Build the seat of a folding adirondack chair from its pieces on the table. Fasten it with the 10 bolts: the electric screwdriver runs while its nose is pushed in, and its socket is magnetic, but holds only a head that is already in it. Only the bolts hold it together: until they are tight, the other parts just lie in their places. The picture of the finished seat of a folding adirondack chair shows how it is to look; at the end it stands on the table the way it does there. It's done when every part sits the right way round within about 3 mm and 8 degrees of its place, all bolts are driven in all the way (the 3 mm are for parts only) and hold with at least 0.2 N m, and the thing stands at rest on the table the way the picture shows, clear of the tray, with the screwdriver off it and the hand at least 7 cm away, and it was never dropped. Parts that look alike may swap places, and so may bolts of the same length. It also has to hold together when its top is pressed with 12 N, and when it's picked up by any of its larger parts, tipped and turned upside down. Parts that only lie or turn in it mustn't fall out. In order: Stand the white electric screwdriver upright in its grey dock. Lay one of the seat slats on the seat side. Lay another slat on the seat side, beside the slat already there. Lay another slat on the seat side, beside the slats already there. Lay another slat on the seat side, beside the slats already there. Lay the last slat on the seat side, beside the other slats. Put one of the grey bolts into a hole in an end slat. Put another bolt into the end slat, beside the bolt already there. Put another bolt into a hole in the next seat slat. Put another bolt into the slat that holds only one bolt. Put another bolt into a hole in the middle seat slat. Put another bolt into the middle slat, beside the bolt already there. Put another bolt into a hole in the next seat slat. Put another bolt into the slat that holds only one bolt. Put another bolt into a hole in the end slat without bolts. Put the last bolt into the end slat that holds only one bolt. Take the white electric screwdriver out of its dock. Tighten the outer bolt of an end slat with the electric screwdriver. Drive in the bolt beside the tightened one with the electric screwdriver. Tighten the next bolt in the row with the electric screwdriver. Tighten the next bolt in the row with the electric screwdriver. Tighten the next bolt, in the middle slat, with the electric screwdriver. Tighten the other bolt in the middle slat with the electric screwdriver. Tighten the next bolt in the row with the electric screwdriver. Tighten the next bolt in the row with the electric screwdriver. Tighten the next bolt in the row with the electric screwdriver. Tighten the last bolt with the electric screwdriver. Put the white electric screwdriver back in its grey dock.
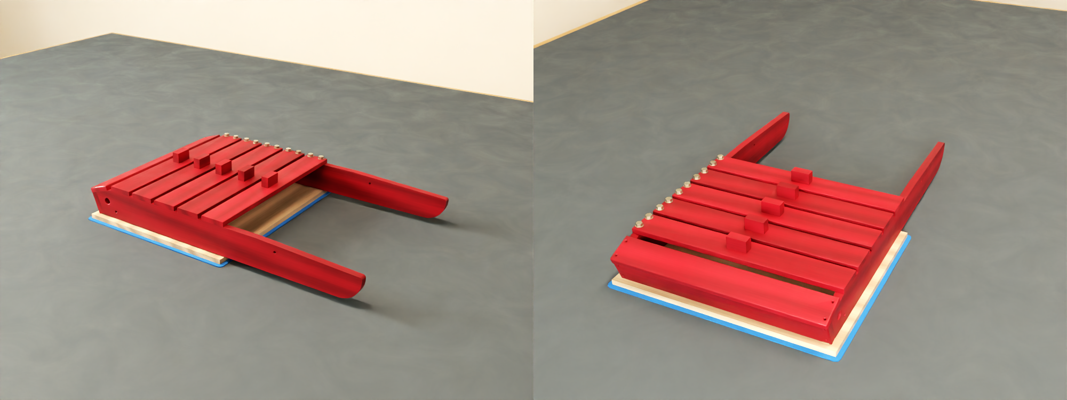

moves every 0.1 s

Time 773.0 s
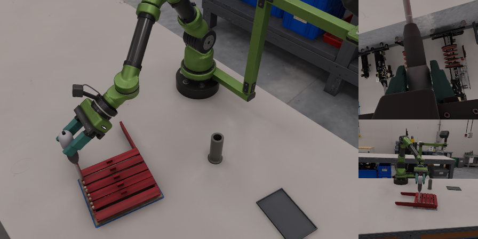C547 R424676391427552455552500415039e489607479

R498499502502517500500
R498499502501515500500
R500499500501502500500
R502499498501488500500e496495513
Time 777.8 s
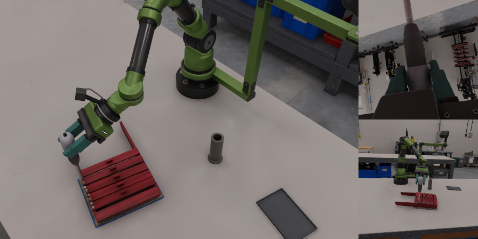C547 R424677391423551462545502411039e489608476

hold
hold
hold
hold
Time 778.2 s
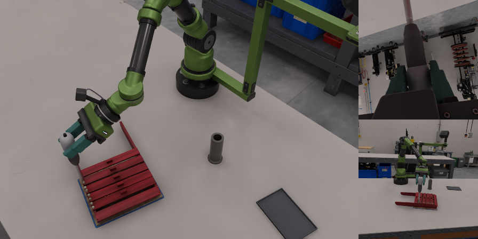C547 R424678391423551461546502411038e489608476

hold
hold
hold
hold
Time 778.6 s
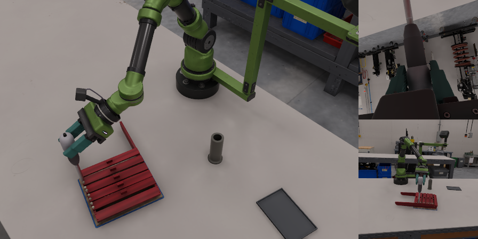C547 R424678391423551462545501411038e489608476

hold
hold
hold
hold
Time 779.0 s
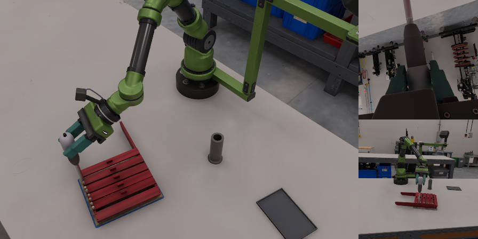C547 R424678391423551462545501411038e489608476

hold
hold
hold
hold
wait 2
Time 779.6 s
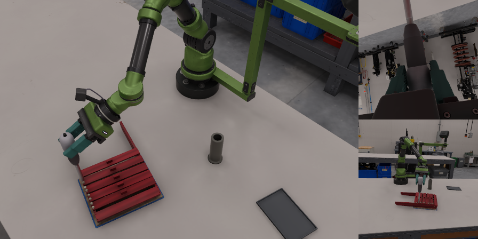C547 R424678391423551462545501411038e489608476

R500503500501497499500
R501501500501495499500
R501493502500499499500
R501485503500503500500
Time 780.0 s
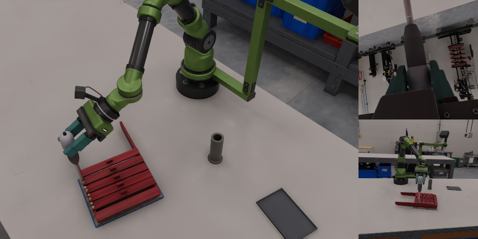C547 R424676391424552460547501412038e489607478

R501484502500503500500
R500492500500502500500
hold
hold
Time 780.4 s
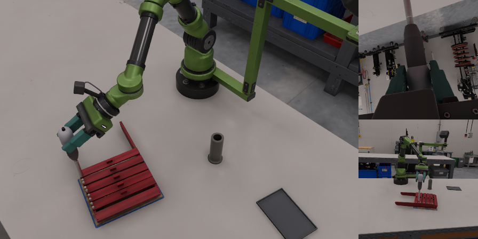C547 R424673392423552462545501411038e490607478

hold
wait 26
R501500498
R503501492
R505502488
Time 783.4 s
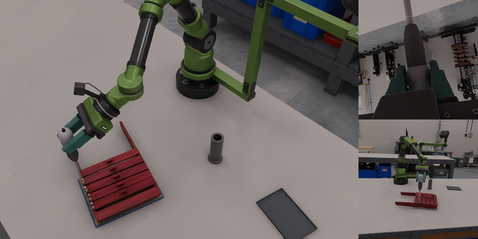C547 R425673390423552462545501411038e490607477

R504503491
R502504497
R500503500
R500503501
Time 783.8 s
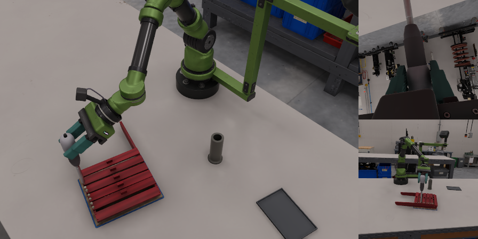C547 R426675388423552462545501411038e490608475

R500502501
R500502500
R500502500
R500503500
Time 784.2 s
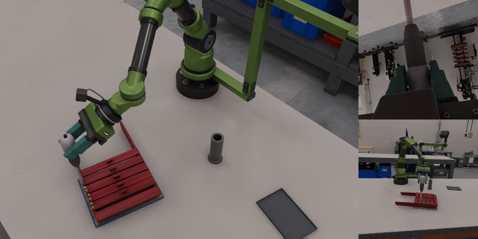C547 R426675388423552462545502411038e489609475

R500505500
R500506499
R500505500
R500505500
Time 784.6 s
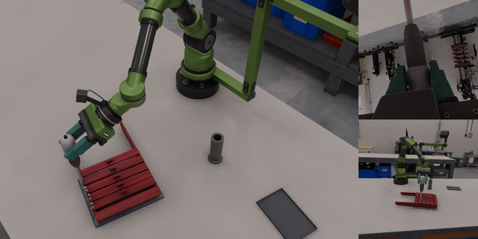C547 R426676388423552462545502411038e489609475

R500506500
hold
R500505500
hold
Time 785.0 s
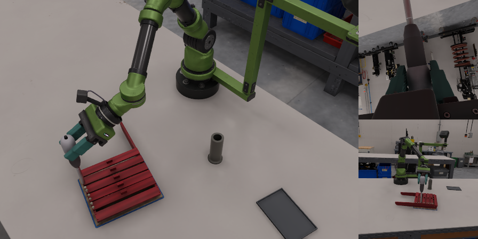C547 R426676388423552462545501411038e489609475

R499505500
hold
R500505500
hold
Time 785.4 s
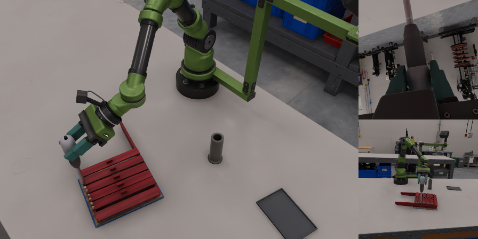C547 R426677388423552462545501411038e489609475

hold
R500505501
hold
R500505500
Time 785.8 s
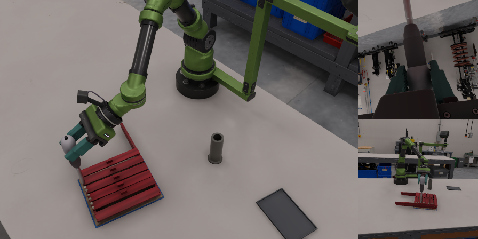C547 R426677388423551462545501411038e489609475

R499505500
hold
hold
hold
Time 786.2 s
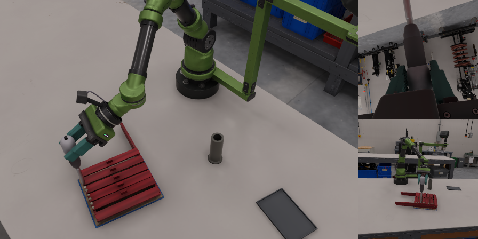C547 R426677388423552462545501411038e489609475

hold
hold
R500505501
R500506500
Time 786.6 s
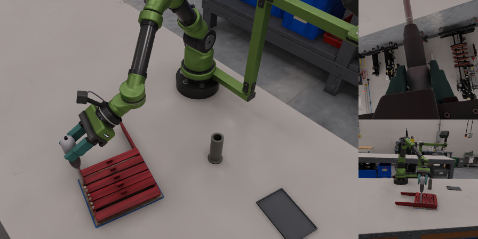C547 R426677388423551462545501411038e489609475

hold
hold
hold
R500506501
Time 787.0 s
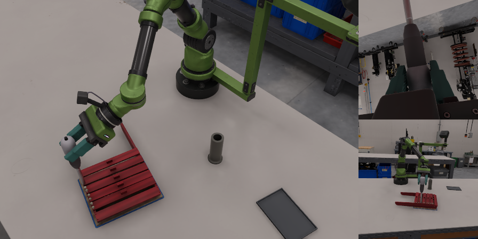C547 R426677388423551462545501411038e489609474

hold
hold
hold
hold
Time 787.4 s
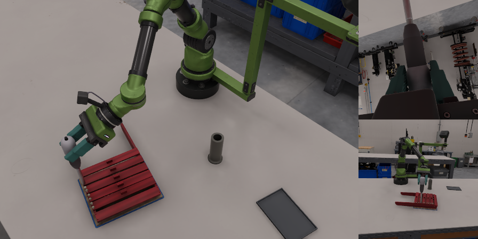C547 R426677388423551462545501411038e489609474

hold
hold
hold
hold
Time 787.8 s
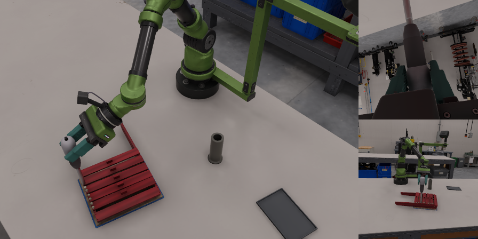C547 R426677388423551462545501411038e489609474

R500506501
hold
hold
hold
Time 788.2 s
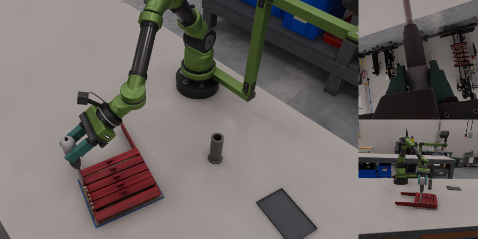C547 R426678388423551462545501411038e489609474

hold
hold
hold
hold
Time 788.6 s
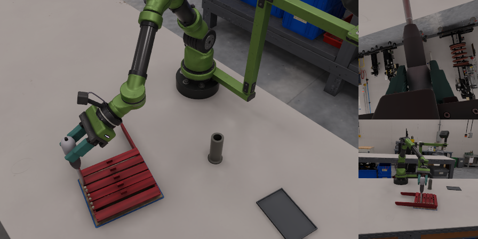C547 R426678388423551461546501411038e489609474

hold
hold
hold
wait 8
R500504501501499499500
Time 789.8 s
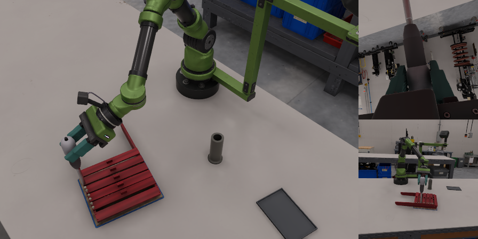C547 R426678388423551461545501411038e489609474

R500503501501496499500
R501498501500496500500
R502488503500501501500
R502483503499504501500
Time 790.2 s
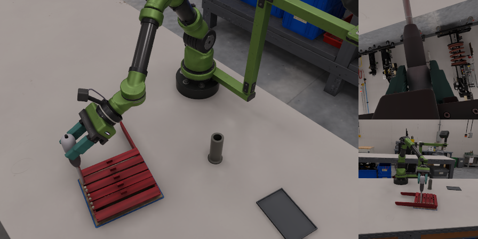C547 R426674388423550460547501412038e490608476

R501486502
hold
hold
hold
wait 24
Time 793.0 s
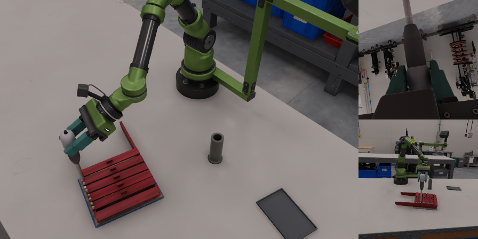C547 R426673389423550461546500411038e491607477

R502501495
R503503490
R504503489
R503501491
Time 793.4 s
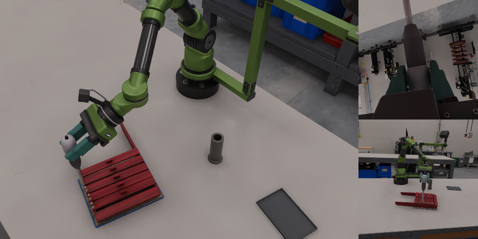C547 R427674385423550461546500411038e490609474

R502502494
R500503498
R499502500
R500502501
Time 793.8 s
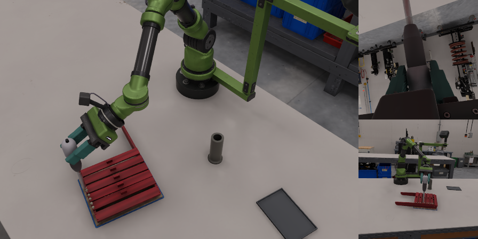C547 R428675384423550461546500411038e490610473

R500502501
R500502500
R500503500
R500503500500499500500
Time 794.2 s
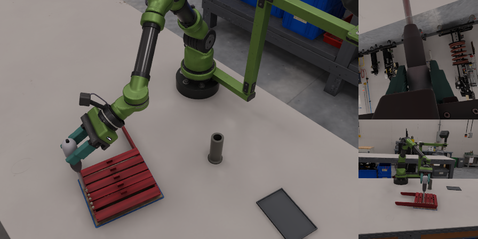C547 R428675384423550460546500411038e490610473

R500503500500493500500
R500502501500488500500
R499502502500497500500
R499503503501511500500e498506491
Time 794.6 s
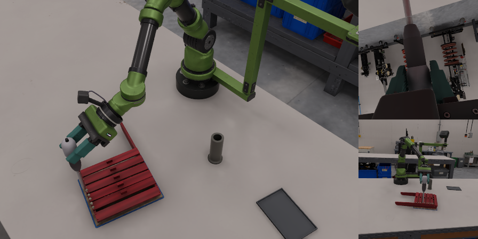C547 R427675384425550456551500414038e490608475

R500503502501518500500
R500503502500516500500
R501503501500503500500
R501503499500490499500
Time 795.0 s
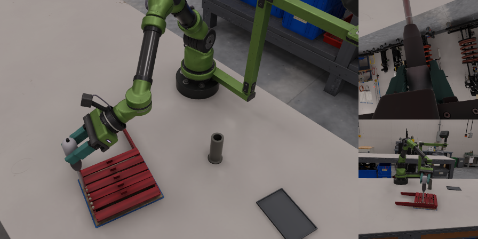C547 R427675385420549466540501408038e490611470

R501505500500490499500
R501506501
R501506500
R500506500
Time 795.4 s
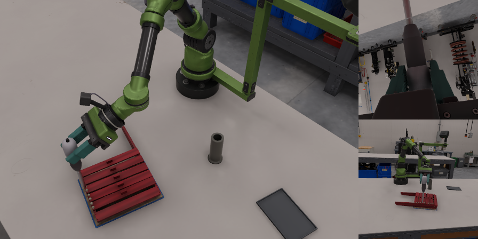C547 R427676385422549461545501411038e489610473

R501507499
hold
R501507499
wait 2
R502507499
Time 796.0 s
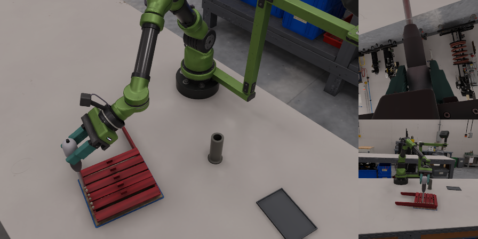C547 R427676385422549461545501411038e489610473

hold
R501507500
hold
hold
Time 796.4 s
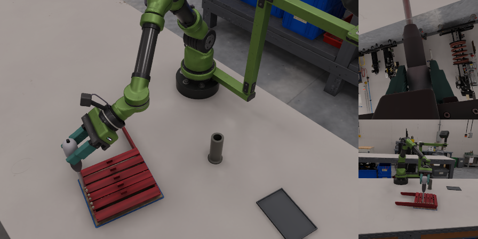C547 R428676385422549461545501411038e489610473

R501508500
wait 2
R500508500
hold
R501508500
hold
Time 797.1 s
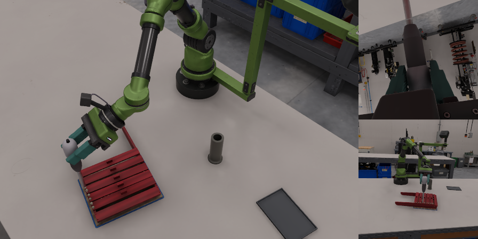C547 R427676385422549461545501411038e489610473

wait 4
R501509500
hold
hold
R500510500
hold
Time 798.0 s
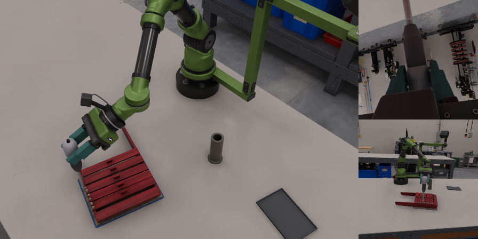C547 R428676385422549461545501411038e489610473

hold
hold
R501510500
hold
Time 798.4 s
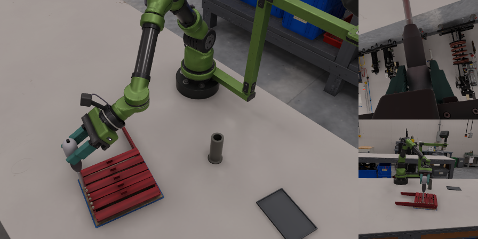C547 R428676385422549461545501411038e489610473

hold
R501511500
R500511500
hold
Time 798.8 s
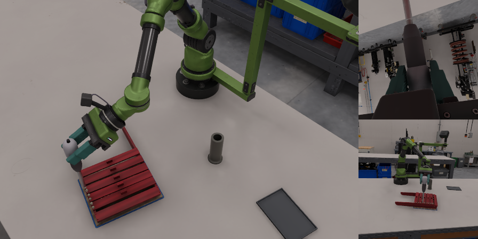C547 R428676385422549461545501411038e489610473

hold
hold
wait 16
R500508500
R500504500
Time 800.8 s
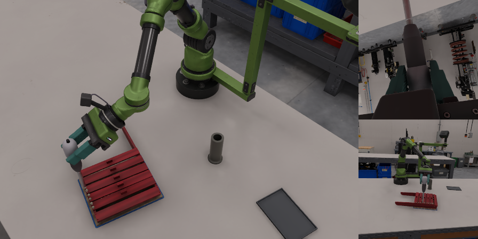C547 R427676385422549461545501411038e489610473

R500501500
R501499500
R501500500500494500500
R502502500500487500500
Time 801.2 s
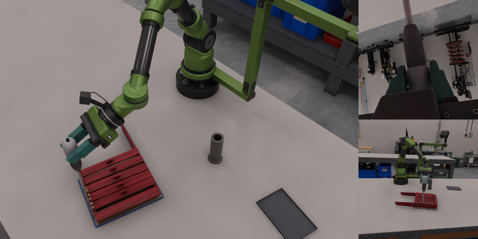C547 R428675385425549456551500414038e490609474

R501502501500494499500
R499502501501509499500
R498502501501517500500
R498501501500518500500
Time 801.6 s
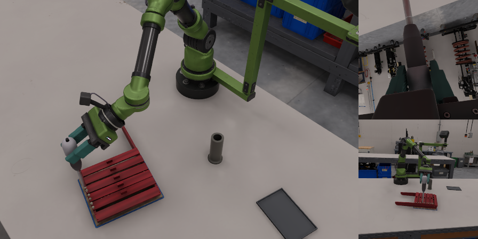C547 R427675385420550465540501408038e490610472

R499501499500506500500
R501502497500492500500
R502501497500484500500
R503501498500482500500
